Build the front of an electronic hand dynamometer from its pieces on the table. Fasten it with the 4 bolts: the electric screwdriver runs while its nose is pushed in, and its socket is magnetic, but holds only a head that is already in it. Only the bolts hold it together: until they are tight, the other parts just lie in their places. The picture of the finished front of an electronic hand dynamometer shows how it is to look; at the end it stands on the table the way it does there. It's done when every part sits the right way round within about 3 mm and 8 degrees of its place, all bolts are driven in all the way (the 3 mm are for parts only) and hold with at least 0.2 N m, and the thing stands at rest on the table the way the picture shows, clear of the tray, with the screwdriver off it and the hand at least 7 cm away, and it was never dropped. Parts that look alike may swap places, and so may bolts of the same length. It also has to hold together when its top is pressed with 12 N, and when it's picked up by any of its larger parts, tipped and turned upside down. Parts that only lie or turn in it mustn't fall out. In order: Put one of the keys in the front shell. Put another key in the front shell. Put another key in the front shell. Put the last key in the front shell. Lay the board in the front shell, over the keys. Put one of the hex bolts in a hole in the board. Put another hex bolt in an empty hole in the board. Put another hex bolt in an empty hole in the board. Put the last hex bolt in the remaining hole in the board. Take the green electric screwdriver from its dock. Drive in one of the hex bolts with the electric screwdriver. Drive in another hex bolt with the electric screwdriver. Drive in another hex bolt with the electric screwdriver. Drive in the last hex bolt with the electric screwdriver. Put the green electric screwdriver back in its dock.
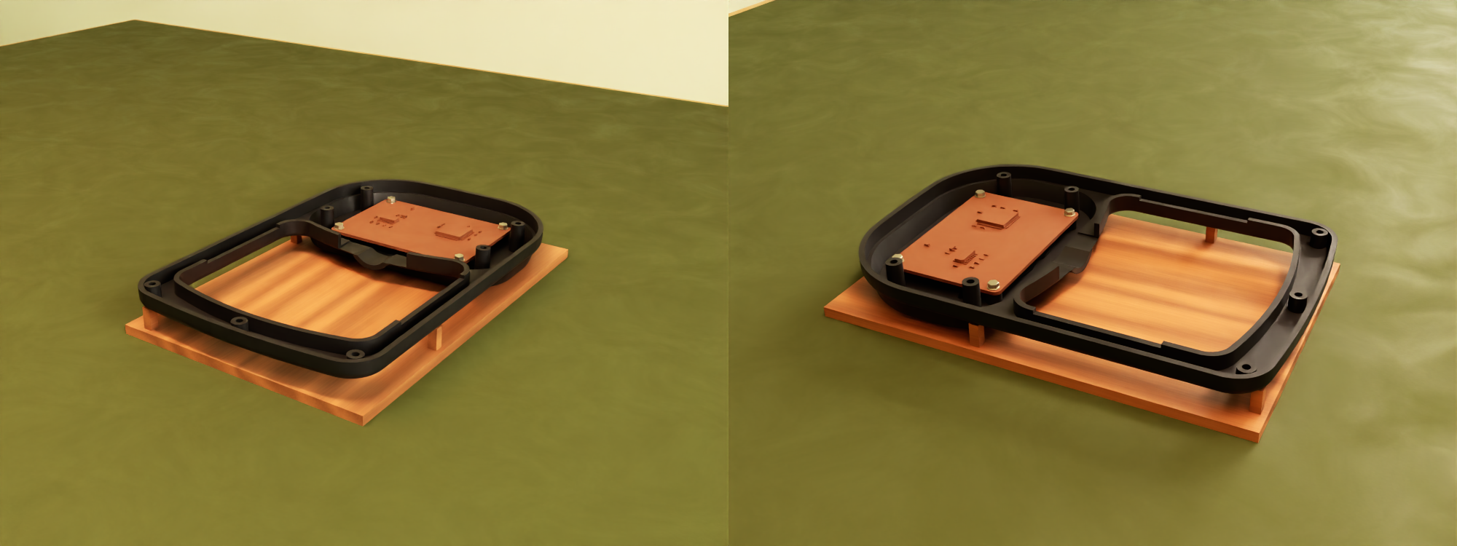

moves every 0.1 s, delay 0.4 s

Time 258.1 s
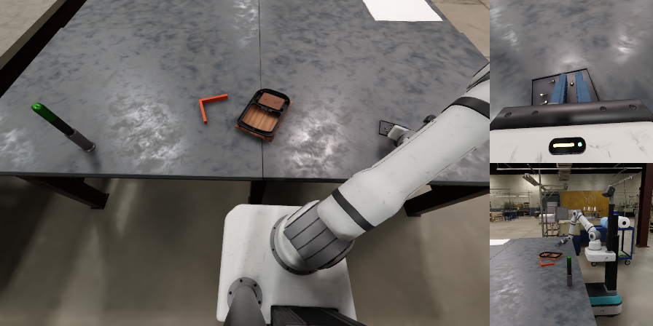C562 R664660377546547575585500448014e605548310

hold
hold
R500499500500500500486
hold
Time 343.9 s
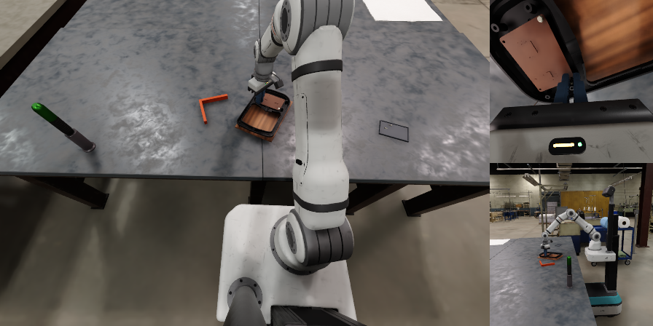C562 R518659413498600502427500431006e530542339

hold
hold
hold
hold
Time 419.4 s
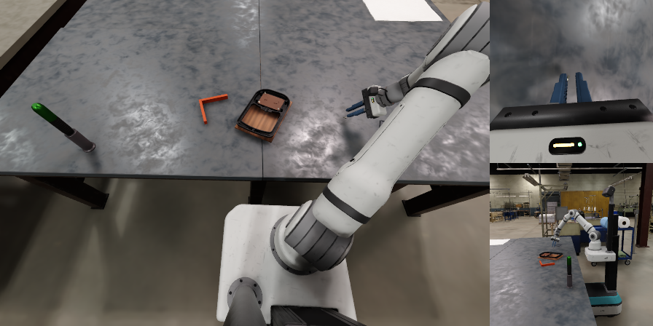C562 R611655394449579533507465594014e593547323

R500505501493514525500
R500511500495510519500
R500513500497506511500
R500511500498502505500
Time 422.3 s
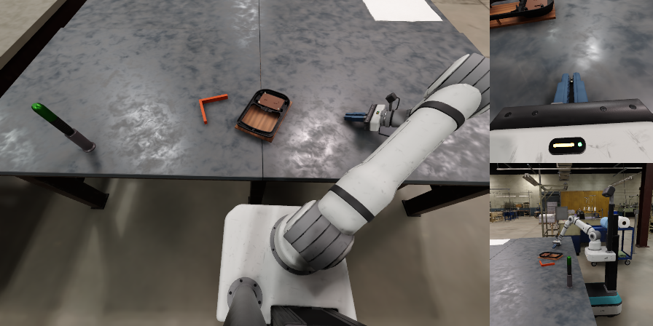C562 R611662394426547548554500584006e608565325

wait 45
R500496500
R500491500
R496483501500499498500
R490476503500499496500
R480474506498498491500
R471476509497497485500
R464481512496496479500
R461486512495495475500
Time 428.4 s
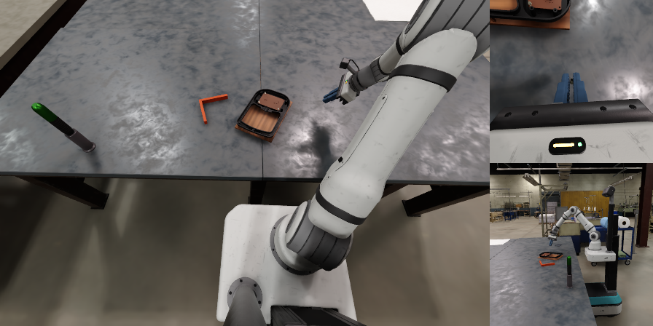C562 R580646404465589527534485593006e567533324

R462503512490493480500
R462504512491493482500
R464508511493495486500
R468513511495497491500
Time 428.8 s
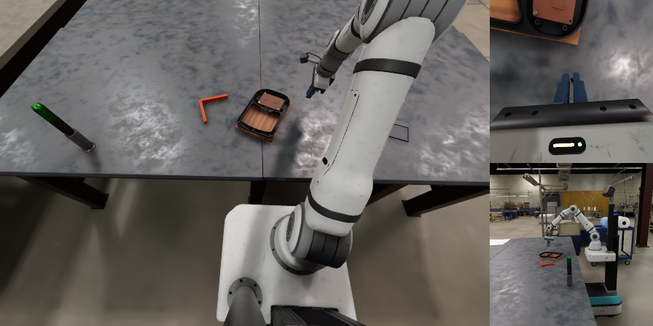C562 R564646409494599512517489598006e551533329

R478518507
R488520504
R496516501
R499509500
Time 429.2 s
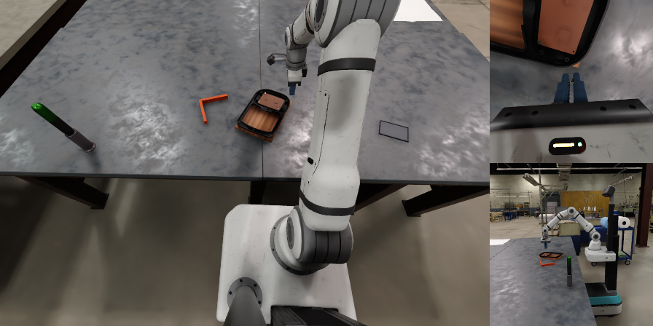C562 R549648414517599500507499600006e538540337

R500504500
R500502500
R500502500
hold
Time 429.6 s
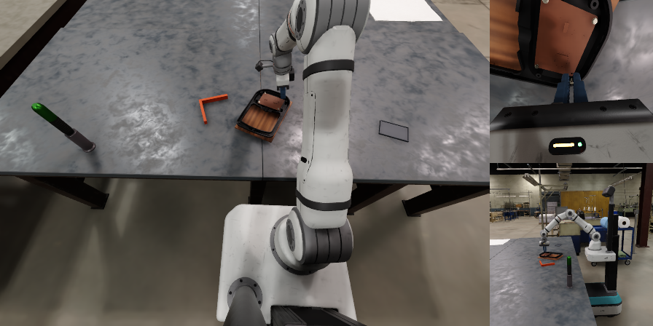C562 R544655416519598499507500600006e537544341

hold
R500500500
hold
hold
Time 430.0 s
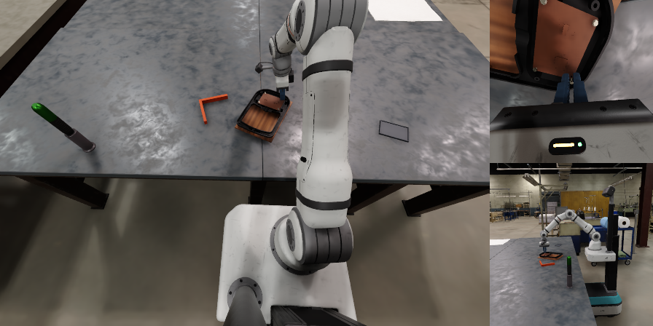C562 R544657416519598499507500600006e537544341

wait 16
R500501500
hold
R500502500
hold
R500501499
R500501499
R500501500
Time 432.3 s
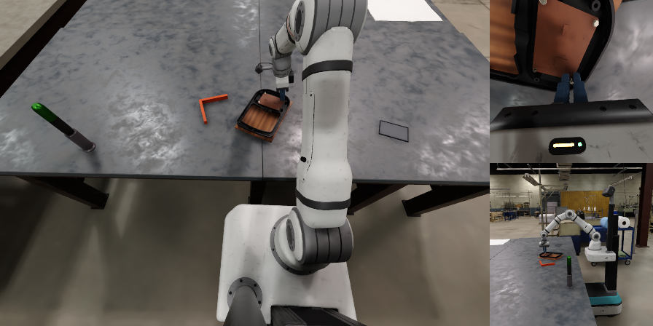C562 R544657416519598499507500600006e537544341

R500501500
R500502500
hold
R500501500
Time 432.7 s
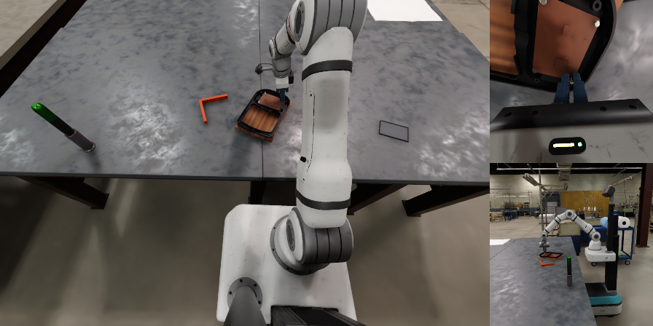C562 R544658416519598499507500600006e537544341

hold
hold
hold
hold
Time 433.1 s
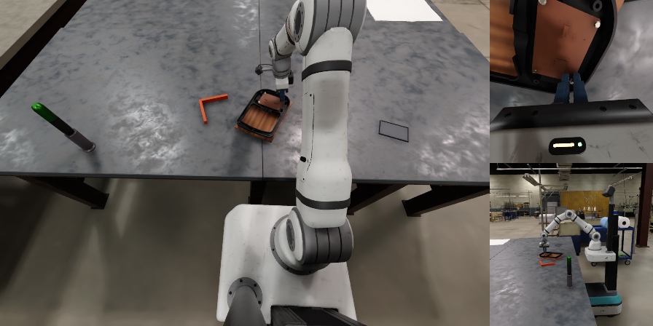C562 R544658416519598499507500600006e537545342

hold
hold
hold
R500500500
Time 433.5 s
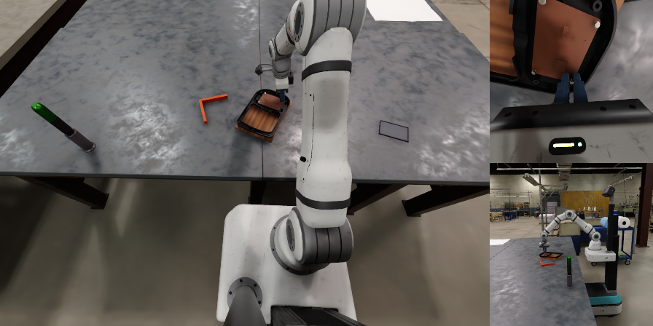C562 R544658416519598499507500600006e537545342

hold
hold
hold
hold
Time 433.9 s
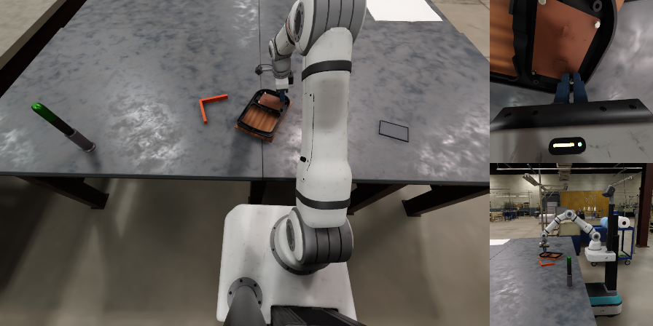C562 R544658416519598499507500600006e537545342

hold
hold
hold
hold
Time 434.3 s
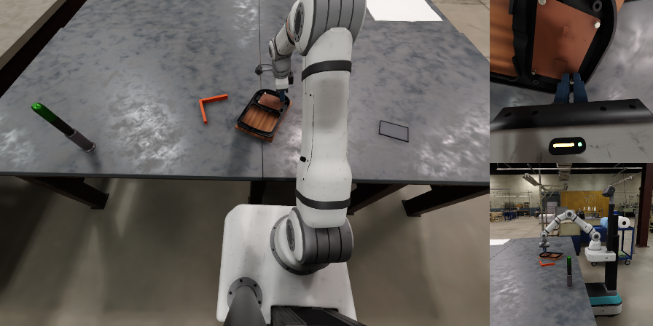C562 R544658416519598499507500600006e537545342

hold
hold
hold
R500500500500500500514
R500500500500500500504
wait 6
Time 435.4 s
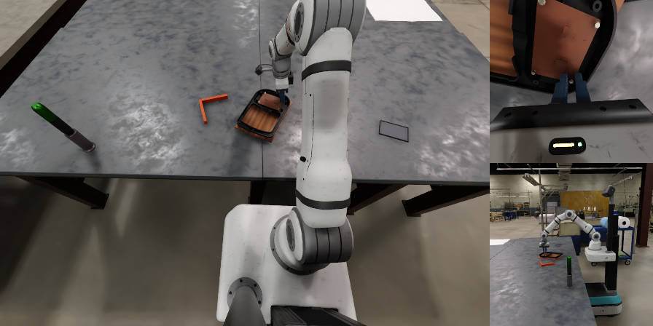C562 R544658416519598499507500600010e537545342

hold
hold
hold
hold
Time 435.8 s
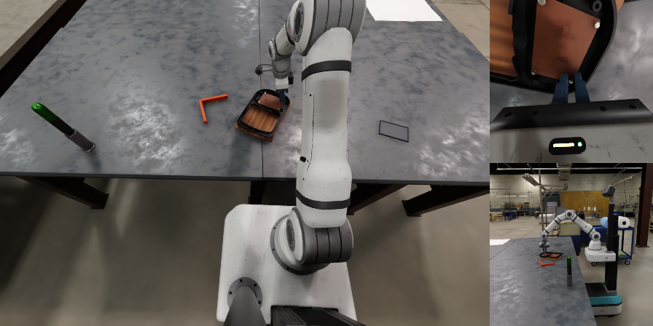C562 R544658416519598499507500600010e537545342

hold
hold
hold
hold
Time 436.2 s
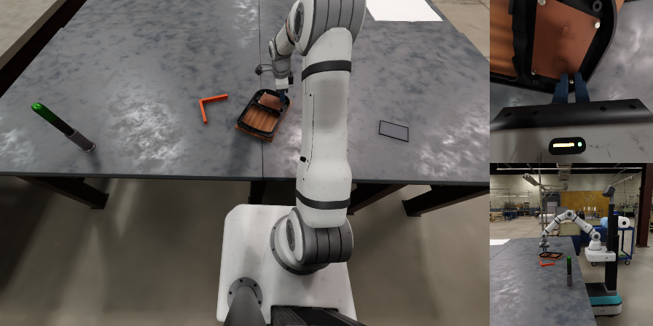C562 R544658416519598499507500600010e537545342

hold
hold
hold
hold
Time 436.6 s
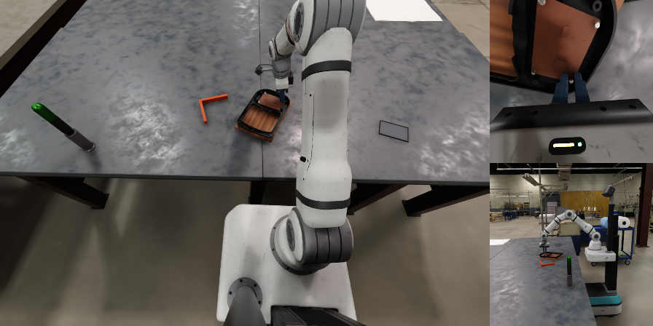C562 R544658416519598499507500600010e537545342

hold
hold
hold
hold
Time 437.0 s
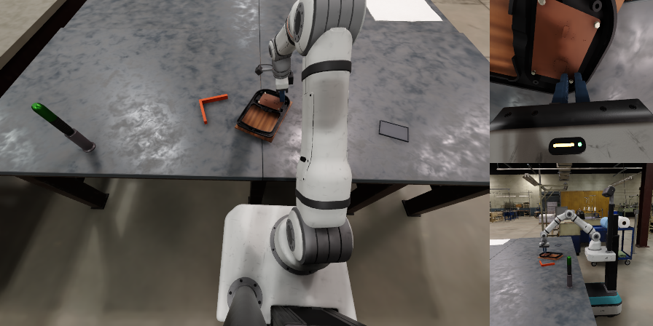C562 R544658416519598499507500600010e537545342

hold
hold
hold
hold
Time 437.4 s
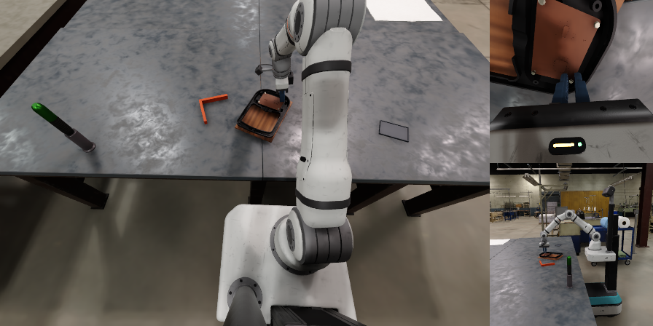C562 R544658416519598499507500600010e537545342

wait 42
R500498500
R500493500
R500485499
R500476499499499500500
R500466498499497501500
R500457497499495502500
R501451494499493502500
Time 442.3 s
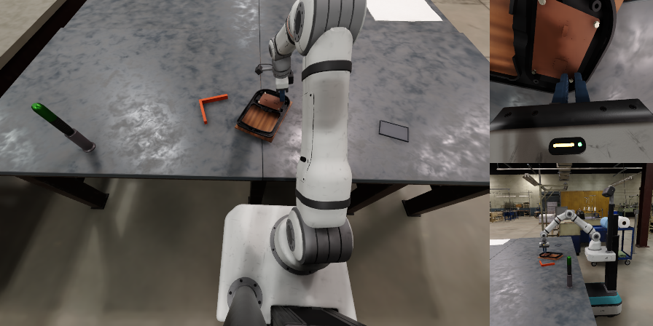C562 R544657416519598499507500600010e537544341

R501449491499490503500
R500450486498488504500
R501452480498488504500
R501456474498488504500
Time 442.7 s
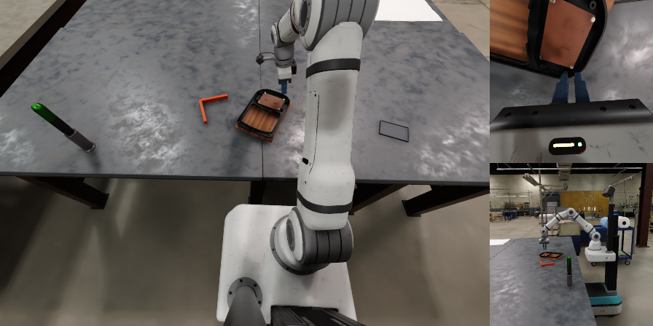C562 R544641415517599499501501600010e537536333

R501461468499488504500
R500466462499488504500
R501472457499488504500
R501477454499488505500
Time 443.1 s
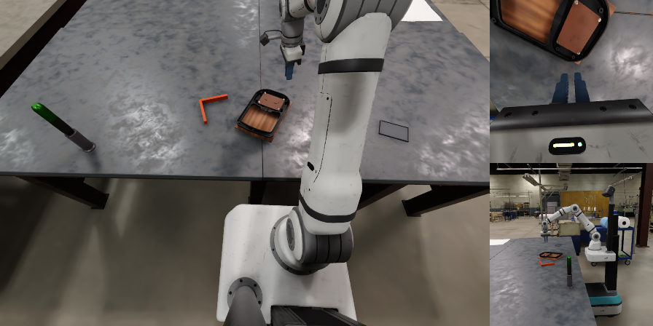C562 R544619407511599499482503598010e539526320

R502480454499488504500
R502482455499490503500
R501484460499492503500
R501486465499495502500
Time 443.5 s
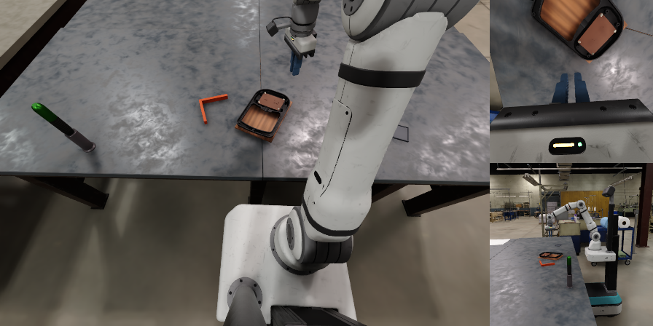C562 R544608392506600500467502594010e541516301

R501489472
R500492480500499500500
R500495487
R500497493
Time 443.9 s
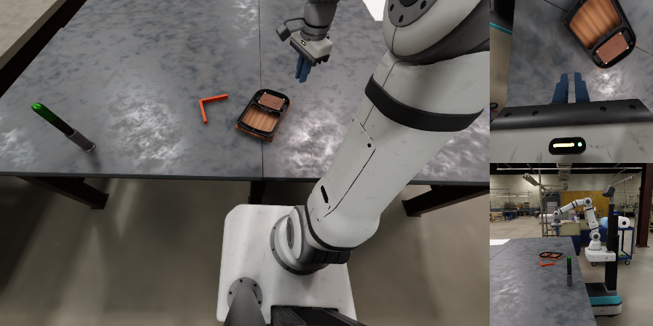C562 R545600375500600500454500589010e541512284

R500499497499500500500
hold
hold
hold
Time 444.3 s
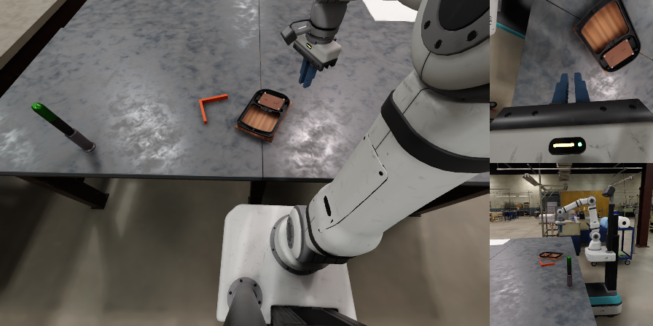C562 R545597367500600501453499588010e541511277

hold
hold
hold
B499500501
R497500500 B495500507
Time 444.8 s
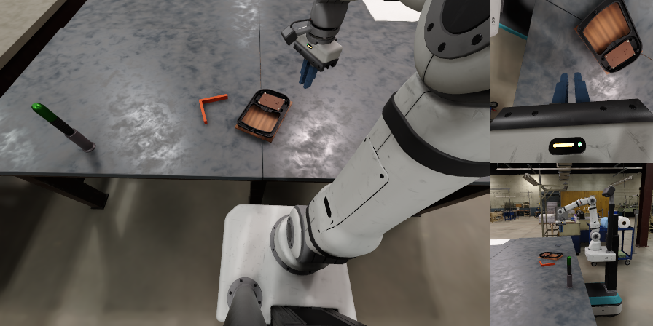C562 R545597366500600500453500588010e541511277

R493499500500498500500 B488500517
R486499499500496500500 B481499531
R480499498500495500500 B474500544
R475500499500494500500 B468499557
R474500499500494500500 B462498571
R474499497501494501500 B458498582
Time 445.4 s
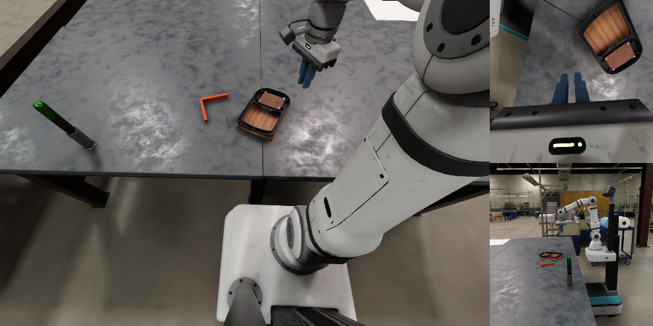C562 R543597366500600500451500587010e540511276

R474500498500494501500 B453498594
R475500497500494500500 B449496607
R476499496500495500500 B446496615
R478500498500495500500 B444494622
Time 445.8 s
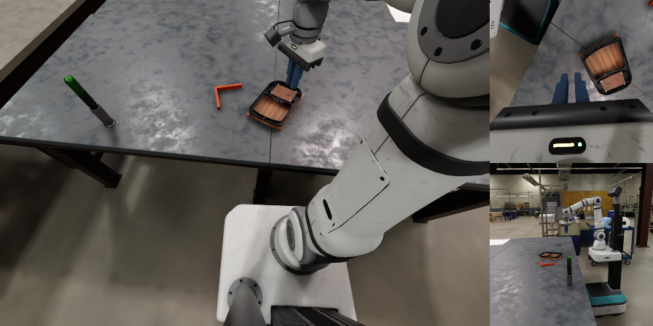C562 R533597366501600500444501583010e539511275

R484500497500496501500 B440491629
R491498495501497501500 B441493626
R493501501 B442493626
R499500500 B443490624
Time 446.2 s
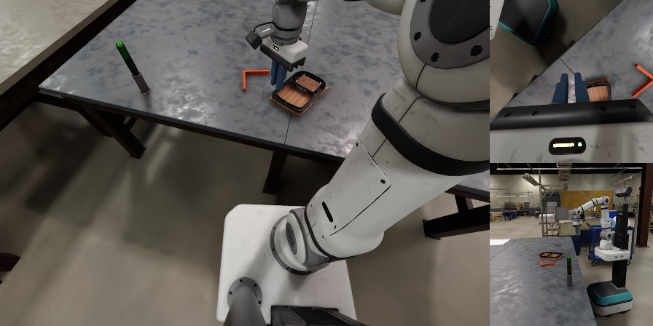C562 R522597365501600499438501578010e538511273

R509498498 B447492616
R507502504500502500500 B451491610
R516502504500504500500 B451487595
R531497499501505501500 B458491577
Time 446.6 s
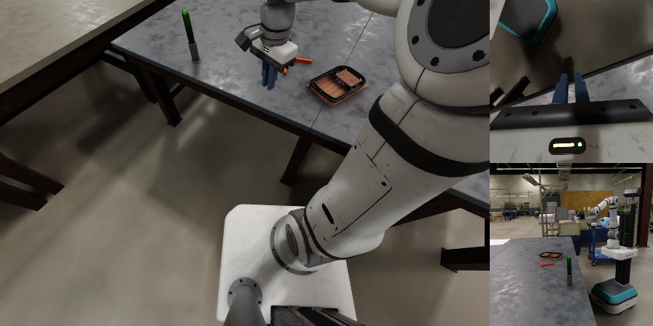C562 R518597365500600500435500576010e537511274

R526501507499506500500 B465492567
R530502506499507499500 B468487543
R543498499500508500500 B475488530
R533501503500507500500 B484490519
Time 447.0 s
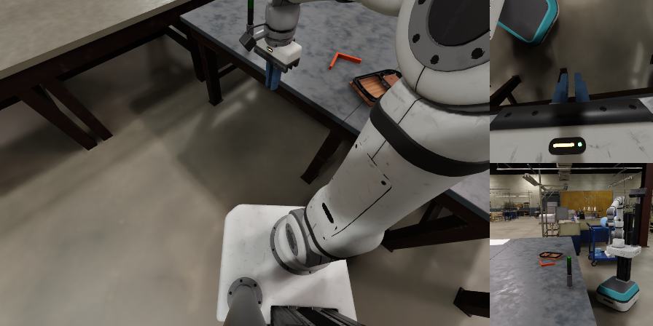C562 R525597366499600501438499579010e538511278

R528503504499507499500 B490488504
R532499497500506500500 B498487497
R521500500500505500500 B504487496
R511501502 B510488497
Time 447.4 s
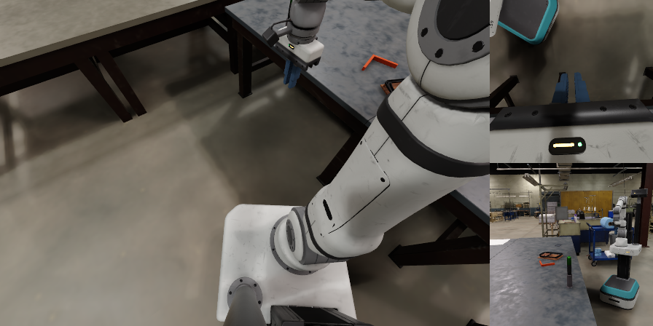C562 R538597367500600500446500584010e540511277

R504500500 B516488502
R497500500 B523488508
R492500502500498499500 B528489514
R490500502 B533490517
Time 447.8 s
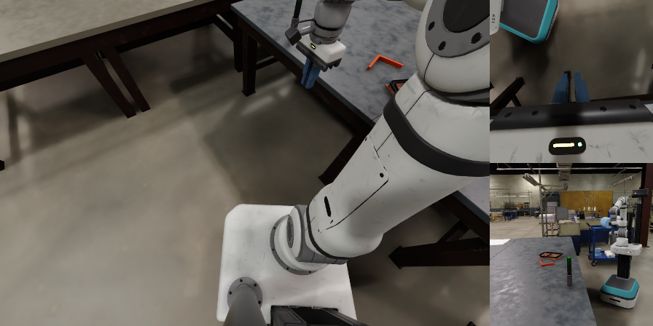C562 R548597366500600500453500588010e541511278

R491500500500498500500 B538490518
R494500500 B542491518
R496500501 B546492518
B550492518
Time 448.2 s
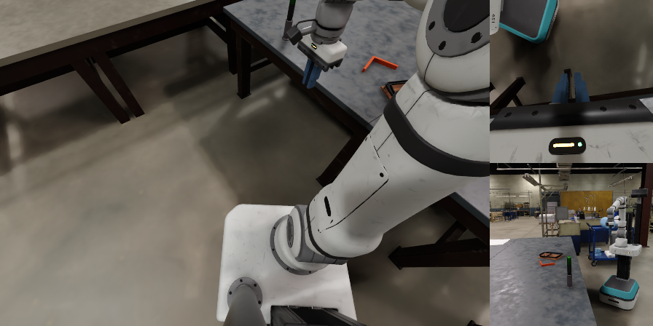C562 R546597366500600500451500587010e541511279

R498501501 B553493519
B556494519
R498500500 B558495519
R498500500 B559495519
